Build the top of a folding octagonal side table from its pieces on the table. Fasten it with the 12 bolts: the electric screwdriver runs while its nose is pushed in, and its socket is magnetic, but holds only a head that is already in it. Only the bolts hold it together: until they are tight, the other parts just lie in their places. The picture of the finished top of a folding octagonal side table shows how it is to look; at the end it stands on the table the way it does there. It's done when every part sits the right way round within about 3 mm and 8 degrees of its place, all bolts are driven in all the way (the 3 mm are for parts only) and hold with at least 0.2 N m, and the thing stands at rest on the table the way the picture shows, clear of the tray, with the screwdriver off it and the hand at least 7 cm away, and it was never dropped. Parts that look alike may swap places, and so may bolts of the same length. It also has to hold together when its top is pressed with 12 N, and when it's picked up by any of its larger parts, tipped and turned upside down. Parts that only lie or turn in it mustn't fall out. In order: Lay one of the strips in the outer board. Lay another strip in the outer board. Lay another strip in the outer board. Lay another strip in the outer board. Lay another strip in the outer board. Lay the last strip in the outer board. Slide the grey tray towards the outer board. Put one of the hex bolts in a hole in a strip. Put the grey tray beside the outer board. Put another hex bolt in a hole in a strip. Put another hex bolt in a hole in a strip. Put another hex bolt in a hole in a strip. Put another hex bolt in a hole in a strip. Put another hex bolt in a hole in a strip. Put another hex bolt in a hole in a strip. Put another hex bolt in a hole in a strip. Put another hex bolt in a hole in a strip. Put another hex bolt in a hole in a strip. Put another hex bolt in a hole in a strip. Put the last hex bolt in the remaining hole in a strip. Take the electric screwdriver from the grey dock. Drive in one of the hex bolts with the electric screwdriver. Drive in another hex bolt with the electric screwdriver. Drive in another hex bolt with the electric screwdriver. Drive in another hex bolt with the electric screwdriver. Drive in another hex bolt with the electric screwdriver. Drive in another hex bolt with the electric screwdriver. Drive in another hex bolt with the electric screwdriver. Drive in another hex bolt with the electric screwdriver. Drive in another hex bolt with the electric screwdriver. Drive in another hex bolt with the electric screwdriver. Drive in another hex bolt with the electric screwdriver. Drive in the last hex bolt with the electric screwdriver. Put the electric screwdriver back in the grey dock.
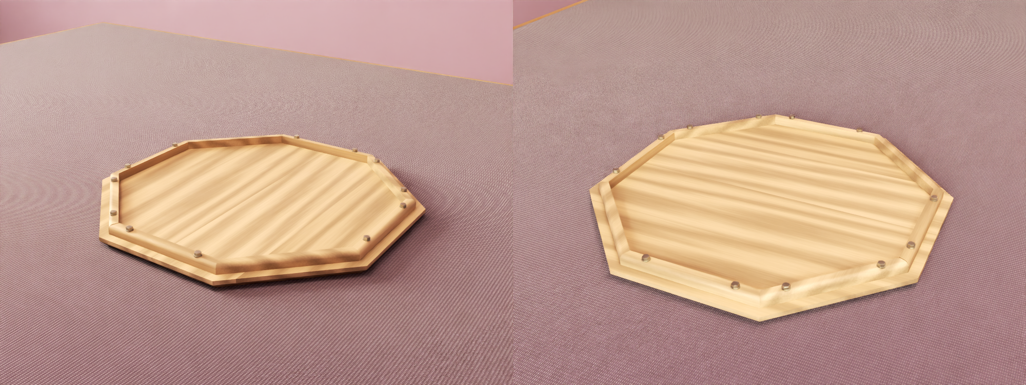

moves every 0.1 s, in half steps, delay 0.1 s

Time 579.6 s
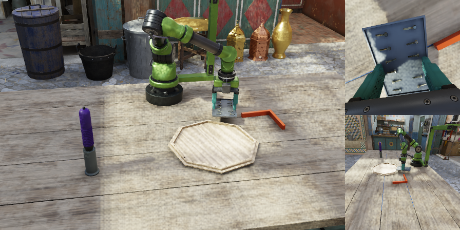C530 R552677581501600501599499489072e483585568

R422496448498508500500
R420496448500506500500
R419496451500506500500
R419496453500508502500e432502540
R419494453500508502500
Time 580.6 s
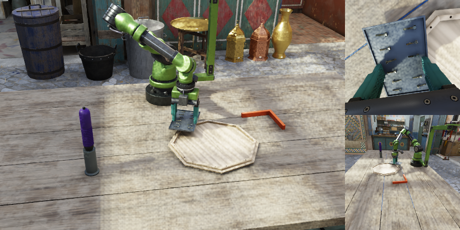C530 R512678556500600500597500477072e449585586

R431496463500506500500e566418558
R419494455498508500500e554442544
R418494459500508502500e531470525
R418494461500508502500e519484515
R417492461500508502500e514488510
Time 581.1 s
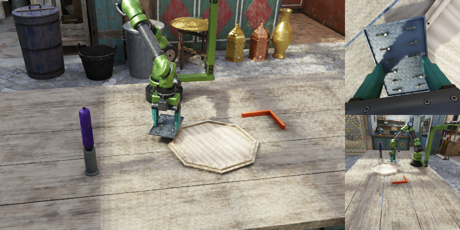C530 R493678547501600501596500471072e459571597

R423494466498506500500e511494502
R441500473500506500500e506500497
R461510482
R480524491e507506481
R493530497
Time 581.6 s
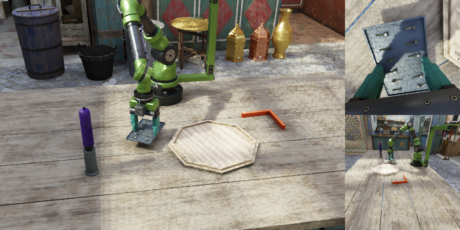C530 R476679538501600501594499466072e460571596

R502526498e509506482
R502518498
R502512500e509502490
R500508502
R500506502
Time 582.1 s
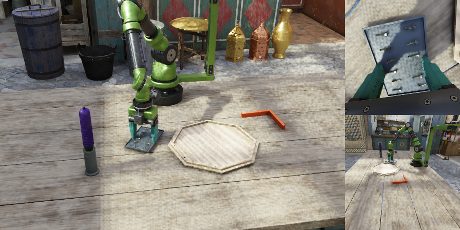C530 R475687538500600500594500466072e462573590

R500504500
R500500500
R500502500
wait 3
R500502500500500500495
hold
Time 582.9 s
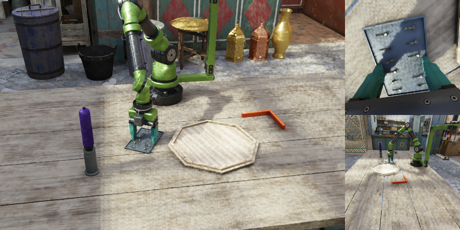C530 R475688538500600500594500466072e463574589

R500502500500500500495
hold
hold
R500502500
R500504500
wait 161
R500498500
R502490500
R502478500500498500500
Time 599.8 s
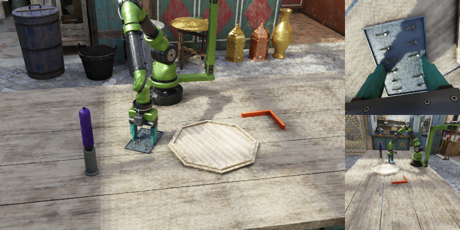C530 R475688538500600500594500466067e463574589

R500470502502494502500
R500470502507488503500
R500480502511482504500
R503490504513476506460
R503496506515470508460
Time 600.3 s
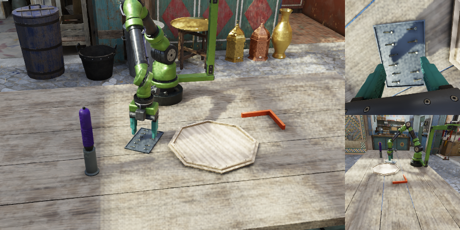C530 R475681538497600506597504476067e464571592

R503496506516468510460
R503496504516468510500
R503496504518468509460
R505496503517468507471
R504496501517468507500
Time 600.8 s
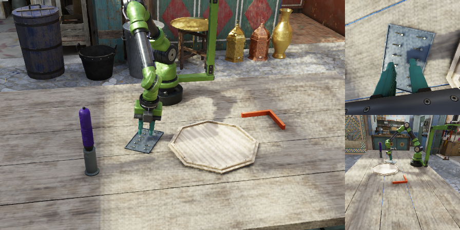C530 R476680539486597519599513508027e467574586

R502498502518468509500
R503498504516468510500
R505498503516466510500
R505498503517466507500
R505496503517468507500
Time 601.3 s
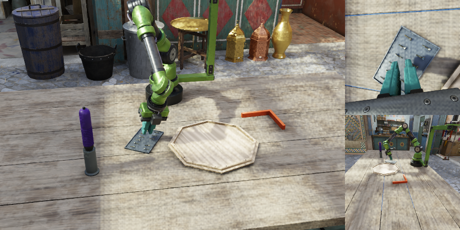C530 R477679540471592527590517540013e471576581

R504496501516468510500e513510482
R504498501516468510500
R504500501518468509500
R506498501518468509500
R506498501515468508500
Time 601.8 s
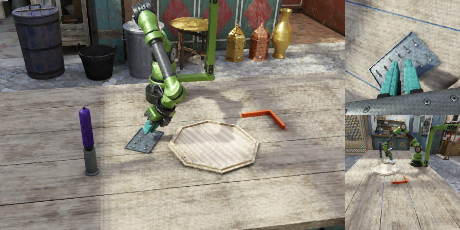C530 R478678541455584530572514568013e476579576

R506500501515468508500
R506500501518468509500
R506500501518468509500
R506498501515468508500
R506500501513470508500
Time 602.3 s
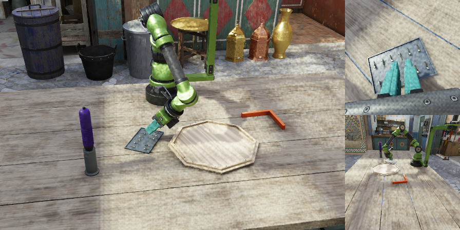C530 R480678541440576527547507588013e483581572

R506502499511476506500
R504508499509482505500
R502514500507488503500
R502518500
R500516500502498500500
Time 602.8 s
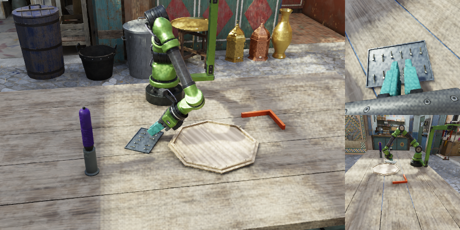C530 R481680541433571522531500595013e487582570

R500514500
R500510500500500500500
hold
hold
hold
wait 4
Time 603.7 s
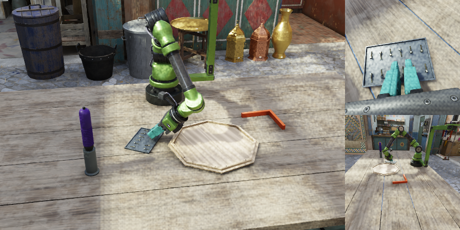C530 R481683541433571522530500595013e487584569

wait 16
R500502500
R500504500500502500500
R500506500e493508493
R500508500500502500500
R500508500
R502506498
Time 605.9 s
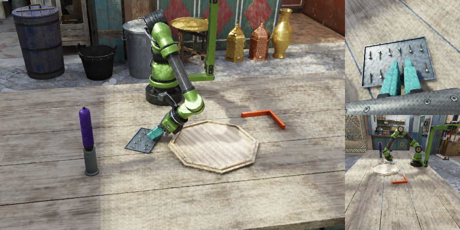C530 R481684541433571523532500595013e486585568

R502506498500502500500
hold
R500502500
R500502500500500500487
hold
hold
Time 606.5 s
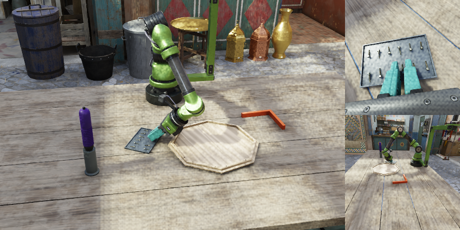C530 R482685541433570523533500595013e487587567

hold
hold
hold
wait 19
R498492500
R500480500
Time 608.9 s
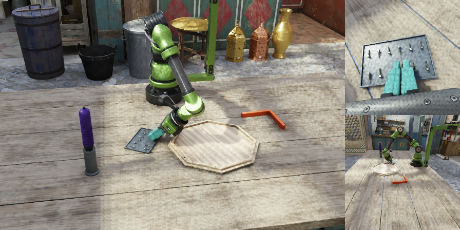C530 R482685540433570523533500595006e487587567

R508466501499498496500
R520458501500496490500
R538460500501494484500
R555470499502492477500
R569476499501488469500
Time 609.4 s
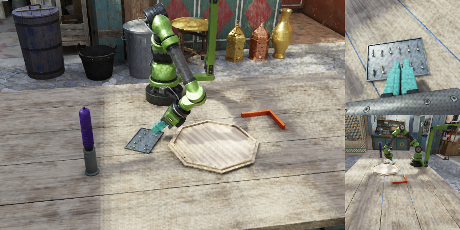C530 R486677541438575522530497595006e486580572

R577480499502486465500e485482521
R579482501502486463500
R579486499502486463500
R579488499502486463500
R581492497504488463500
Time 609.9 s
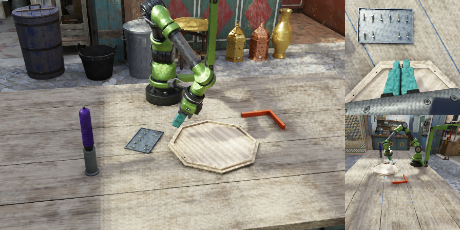C530 R506672540462591517515488598006e484576578

R581494497502488463500e480510491
R579496497502486463500
R579496497502486463500
R579498497502486463500
R579500497502486463500
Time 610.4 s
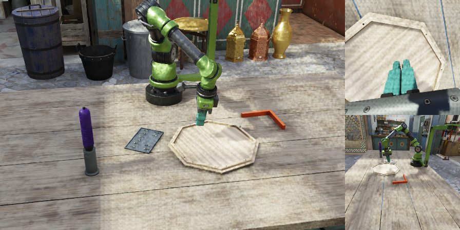C530 R528670540493598516498484599006e480578576

R581502497502486463500
R581506497502486463500e484542466
R581510497502486463500
R578512495502486463500
R579512497502486463500
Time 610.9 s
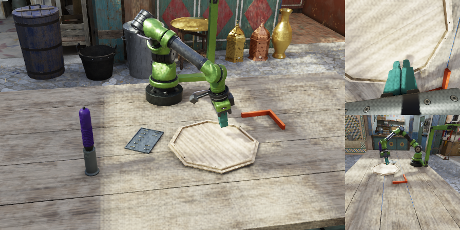C530 R550671539524595519479486597006e476588568

R575514498502488465500
R568516497501488467500
R556516497500490474500
R542516497501492480500
R528520499502496486500
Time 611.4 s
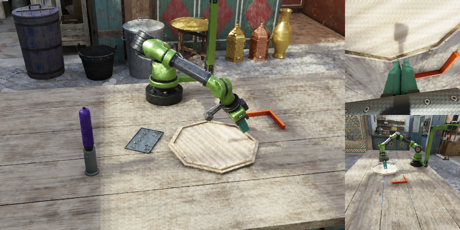C530 R569675538549584525464493593006e476602559

R518522499501498492500
R508520499
R502516500
R498510500
R498508500
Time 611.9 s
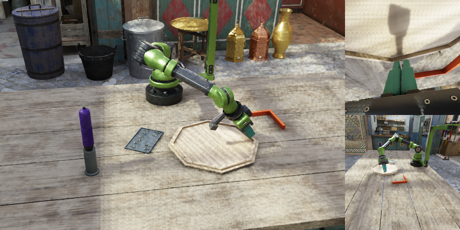C530 R574680538554580527462495592006e477609556

hold
hold
hold
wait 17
R500504500
hold
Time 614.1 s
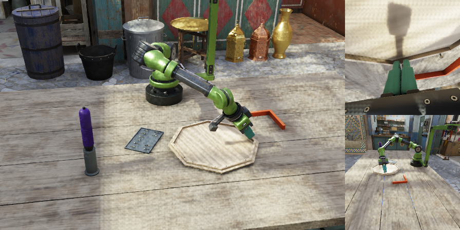C530 R573681538554580527462495592006e477609556

R500504500
hold
R502502500
hold
R500502500
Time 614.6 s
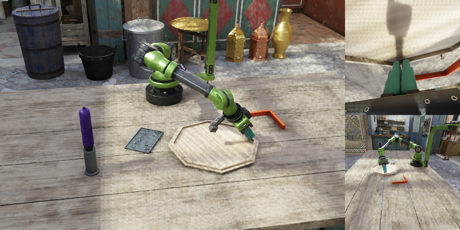C530 R574682538554580527462495592006e477610556

hold
R498502500
hold
hold
hold
R502502500
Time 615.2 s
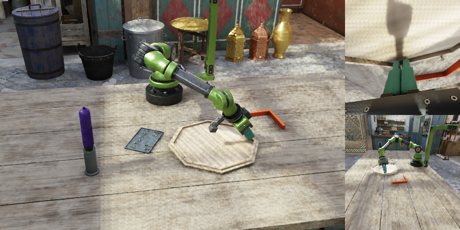C530 R573682538554580527462495592006e477610556

hold
R500502500
R498502500
R498504500
R500504500
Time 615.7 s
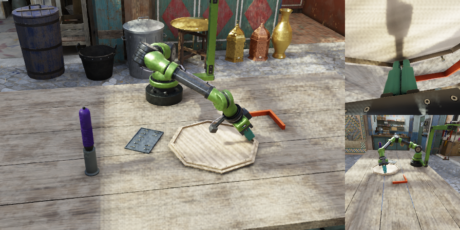C530 R573683538554580527462495592006e477610555

hold
hold
hold
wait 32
R500500500500500498514
R500500500500500498505
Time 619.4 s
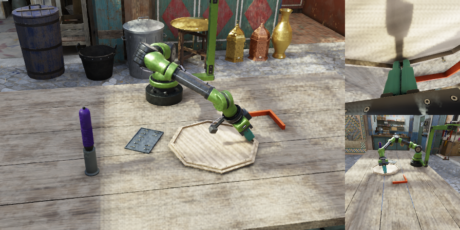C530 R573683538554580527462495592006e477610555

hold
hold
R500496500
R498488500e496498501
R492474499501500504500
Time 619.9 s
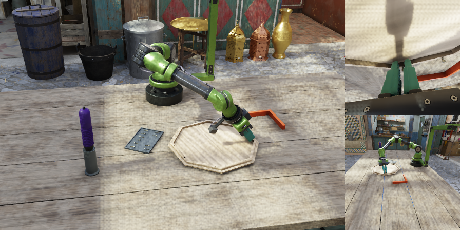C530 R573683538554580526462495592011e477610555

R484464499499502508500
R469464495498504514500
R448474494498506523500
R432482493497510529505
R420484493495512533500
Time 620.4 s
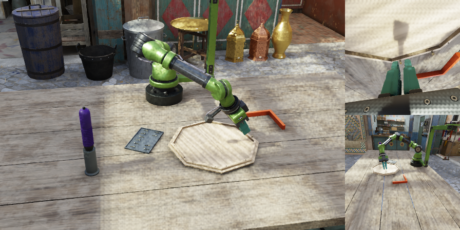C530 R566675537546585524465492593011e476601559

R414486494496512535500e496446535
R414488496496510537500
R414490494496510537497
R414492494496512537500
R414496492496512537500
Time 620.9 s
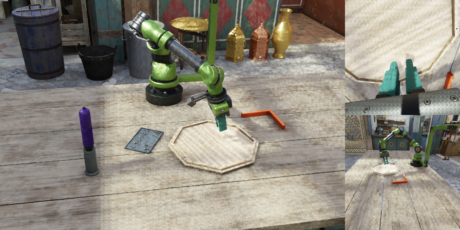C530 R544671535518597516479488597016e475586569

R416500494496512539500
R416502494496512539500
R416502496496510537500e514484512
R416502496496510537500
R414506492496512537500
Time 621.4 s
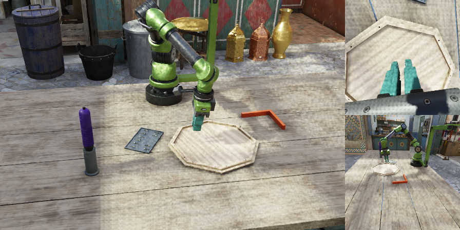C530 R520671533486598512494487599013e480579575

R414510492496512537500
R416512494496512537500
R418514493496510537500
R418516493496510537500e510514484
R422518495496510535500
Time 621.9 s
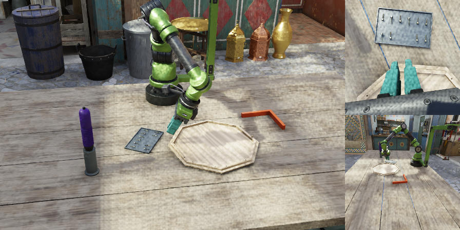C530 R497674531454588512509491599013e484578575

R430518493495510533500
R442518493496508527500
R457520495497506521500
R471520497498504512500
R486520498499502506500
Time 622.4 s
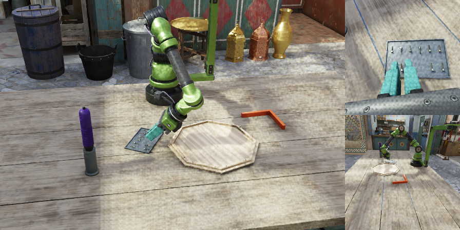C530 R479678530433573514519499598013e487583569

R494518499
R498514498
R500508498
hold
hold
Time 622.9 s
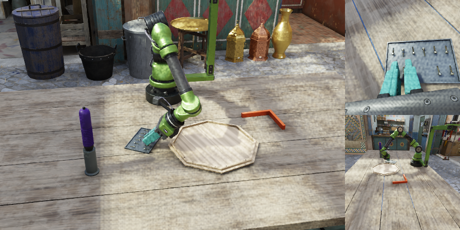C530 R477683529431571514520500598013e487586567

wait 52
R500502502
R500506502500502500500
R500508500500504500500
R502508500
R502508500500502500500
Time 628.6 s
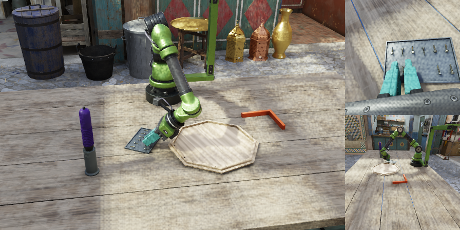C530 R477684530431571515521500598013e487587566

R500506500500502500500
R500506500
R500504500500502500500
R500502500
hold
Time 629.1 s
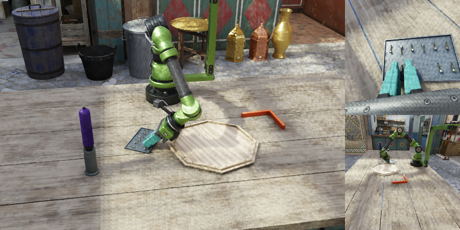C530 R478685530431571517523500597013e487589565

R500502500500500500487
hold
hold
hold
hold
hold
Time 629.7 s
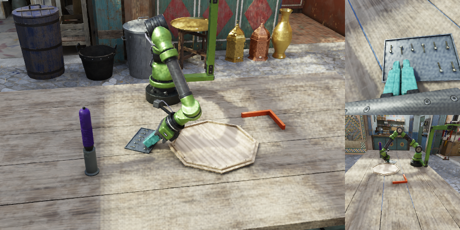C530 R478685530431571517523500597006e487589565

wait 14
R500494500
R500484500
R506470501498502498500e494482515
R517458503495504495500
R534460507490508489500
R550470510487512484500
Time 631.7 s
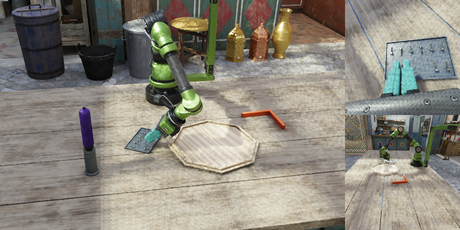C530 R479680530433572516525501597006e487585568

R562478510482516479500
R572482506480518475500
R574482506479518473500e487482520
R574482504479518473500
R573486500479518473500
